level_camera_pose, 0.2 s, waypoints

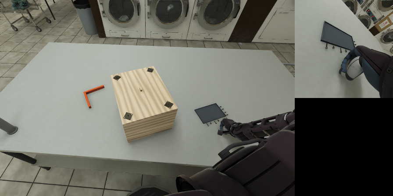R 392 690 329, 0 100 0, 23 0 97, 0, tips 15 34 90, 16 45 91, 6 37 55, -9 34 50, -18 34 45. Base. Head -26 51. Camera 687, 0 78 62, 100 0 0
R598672332500600500523500597000t500500500i500500500m500500500r500500500l500500500 B500500500 E500500

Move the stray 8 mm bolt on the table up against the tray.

R598673332t500502499i500498499l501500500 E501500
